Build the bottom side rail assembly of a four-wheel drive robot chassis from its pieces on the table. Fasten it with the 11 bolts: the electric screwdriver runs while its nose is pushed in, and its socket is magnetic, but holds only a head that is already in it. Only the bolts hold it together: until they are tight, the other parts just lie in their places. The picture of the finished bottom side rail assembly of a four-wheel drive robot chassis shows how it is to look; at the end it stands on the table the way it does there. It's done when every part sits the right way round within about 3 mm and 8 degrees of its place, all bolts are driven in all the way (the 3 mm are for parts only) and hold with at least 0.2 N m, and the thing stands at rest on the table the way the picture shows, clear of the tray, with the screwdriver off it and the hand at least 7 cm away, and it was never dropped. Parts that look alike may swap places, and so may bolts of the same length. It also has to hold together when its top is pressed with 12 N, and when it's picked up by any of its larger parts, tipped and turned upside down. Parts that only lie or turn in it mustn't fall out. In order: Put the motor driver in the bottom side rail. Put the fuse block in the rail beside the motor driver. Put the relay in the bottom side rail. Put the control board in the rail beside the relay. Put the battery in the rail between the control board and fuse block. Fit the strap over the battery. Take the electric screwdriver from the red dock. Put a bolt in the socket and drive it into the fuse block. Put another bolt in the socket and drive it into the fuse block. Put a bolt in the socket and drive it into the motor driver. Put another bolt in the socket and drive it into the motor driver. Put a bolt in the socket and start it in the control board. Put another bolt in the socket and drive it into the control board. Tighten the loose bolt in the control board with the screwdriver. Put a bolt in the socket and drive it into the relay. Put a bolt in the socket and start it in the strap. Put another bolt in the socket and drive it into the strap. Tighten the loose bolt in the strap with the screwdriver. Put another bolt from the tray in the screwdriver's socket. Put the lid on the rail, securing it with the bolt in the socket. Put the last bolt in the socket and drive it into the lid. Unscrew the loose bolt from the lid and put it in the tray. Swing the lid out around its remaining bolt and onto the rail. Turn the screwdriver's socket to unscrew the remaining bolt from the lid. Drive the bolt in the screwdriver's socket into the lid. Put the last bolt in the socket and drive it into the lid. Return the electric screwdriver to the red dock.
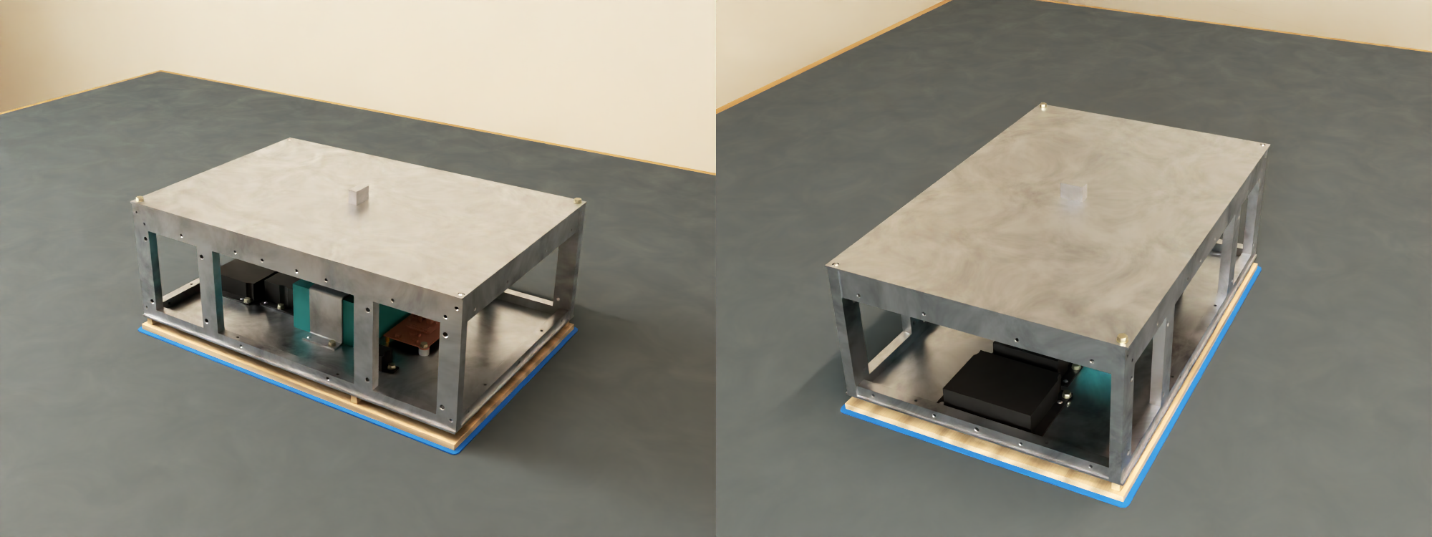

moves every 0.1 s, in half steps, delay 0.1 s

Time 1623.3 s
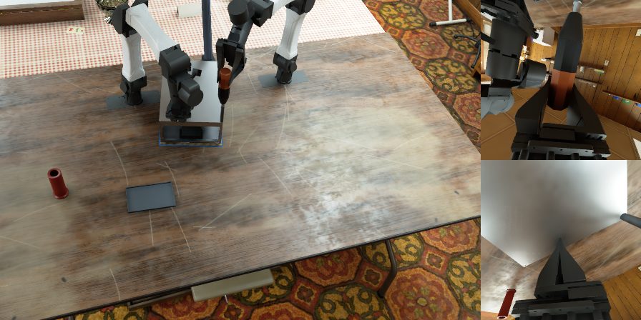C551 R482796530510599495597489478000 L511753527473532409596499471034

hold
hold
hold
hold
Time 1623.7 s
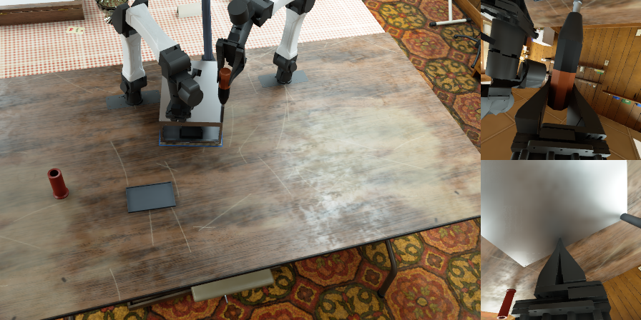C551 R482796530510599495597489478000 L511753527473532409596499471034

hold
hold
hold
hold
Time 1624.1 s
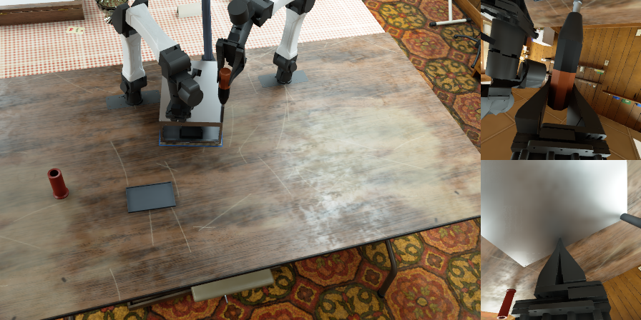C551 R482796530510599495597489478000 L511753527473532409596499471034

hold
hold
hold
hold
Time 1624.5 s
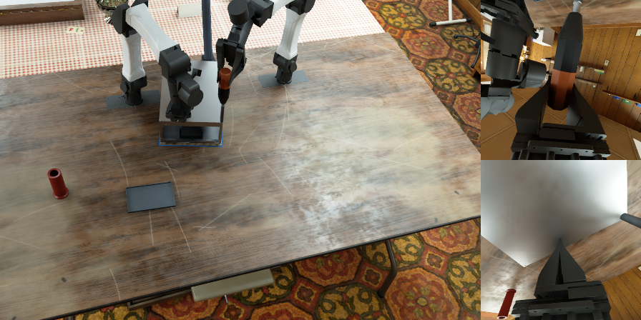C551 R482796530510599495597489478000 L511753527473532409596499471034

hold
hold
hold
hold
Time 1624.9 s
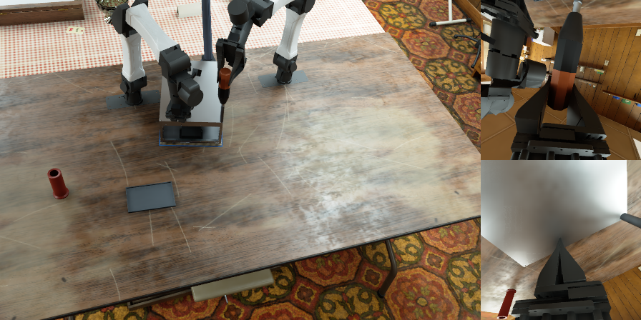C551 R482796530510599495597489478000 L511753527473532409596499471034

hold
hold
hold
hold
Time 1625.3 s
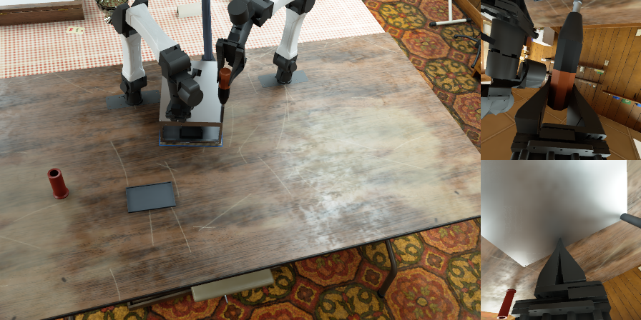C551 R482796530510599495597489478000 L511753527473532409596499471034

hold
hold
hold
hold
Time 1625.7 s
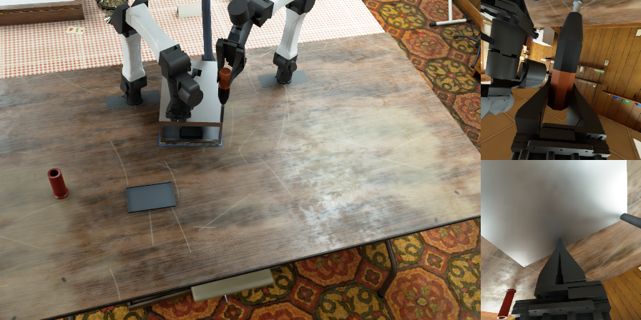C551 R482796530510599495597489478000 L511753527473532409596499471034

hold
hold
hold
hold
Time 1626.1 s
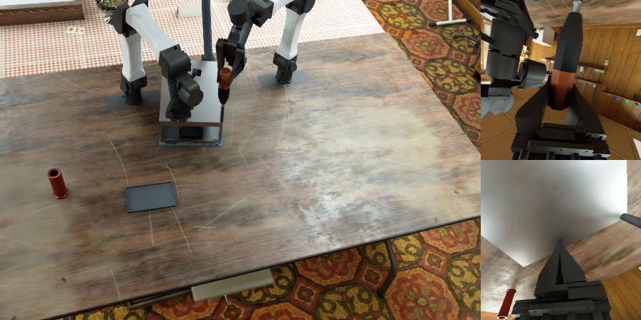C551 R482796530510599495597489478000 L511753527473532409596499471034

hold
hold
hold
hold
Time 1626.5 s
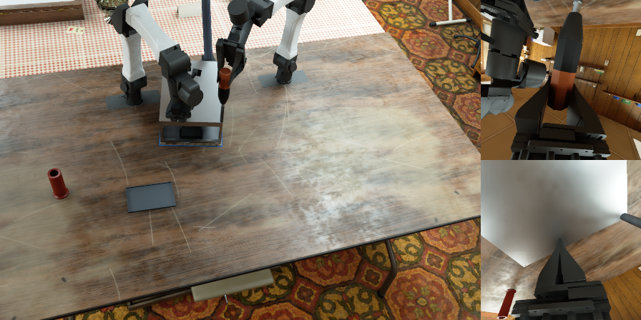C551 R482796530510599495597489478000 L511753527473532409596499471034

hold
hold
hold
hold
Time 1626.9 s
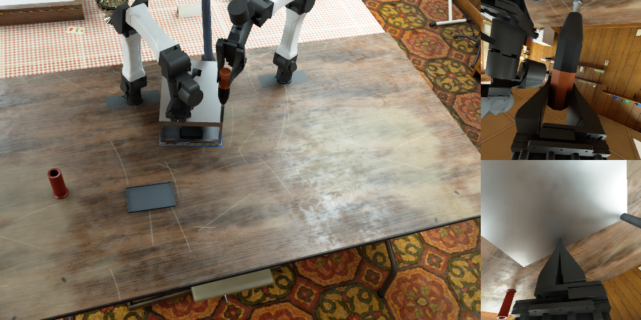C551 R482796530510599495597489478000 L511753527473532409596499471034

hold
hold
hold
hold
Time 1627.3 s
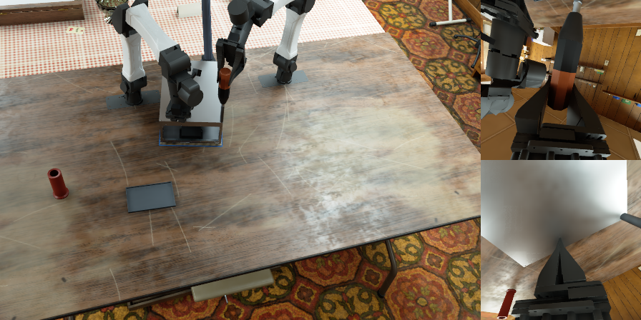C551 R482796530510599495597489478000 L511753527473532409596499471034

hold
hold
hold
hold
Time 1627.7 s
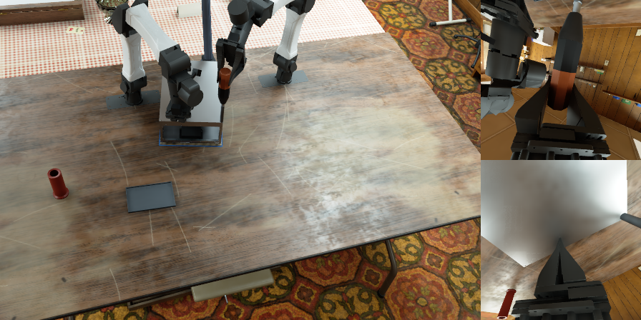C551 R482796530510599495597489478000 L511753527473532409596499471034

hold
hold
hold
hold
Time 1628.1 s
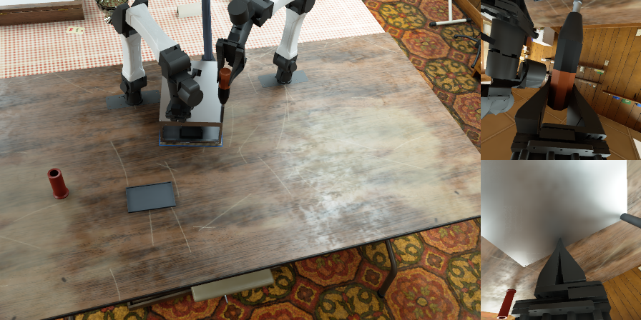C551 R482796530510599495597489478000 L511753527473532409596499471034

hold
hold
hold
hold
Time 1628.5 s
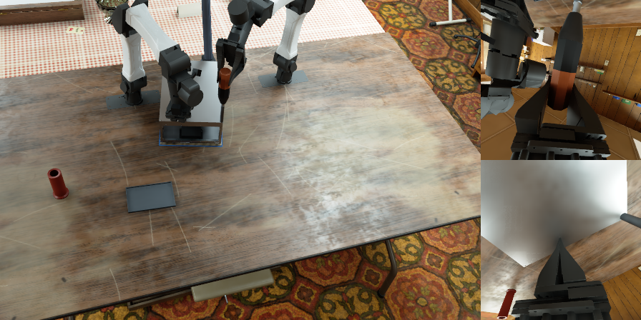C551 R482796530510599495597489478000 L511753527473532409596499471034

hold
hold
hold
hold
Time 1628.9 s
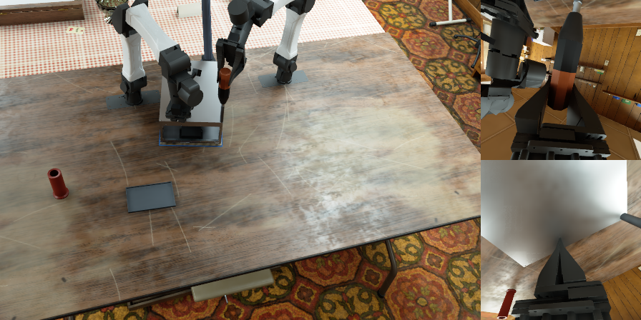C551 R482796530510599495597489478000 L511753527473532409596499471034

hold
hold
hold
hold
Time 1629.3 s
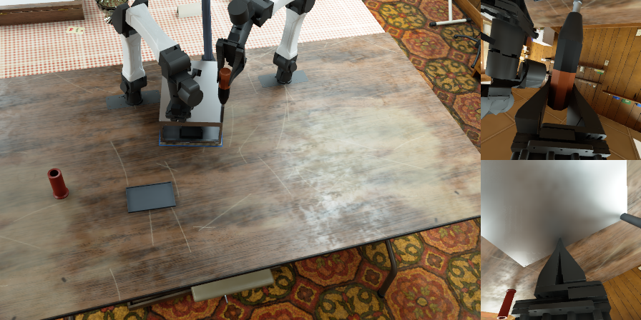C551 R482796530510599495597489478000 L511753527473532409596499471034

hold
hold
hold
hold
